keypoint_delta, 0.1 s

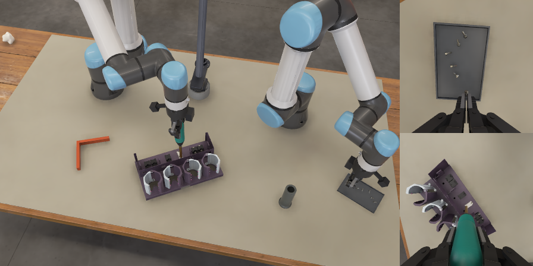R -69 1039 770, 1 100 1, 27 -1 96, 36. L 565 1201 648, -6 100 4, -58 0 -82, 2. Camera 2011, 0 81 59, 100 0 0

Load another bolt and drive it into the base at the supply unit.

R500462500503500509498501491 L489476502485498508473498504
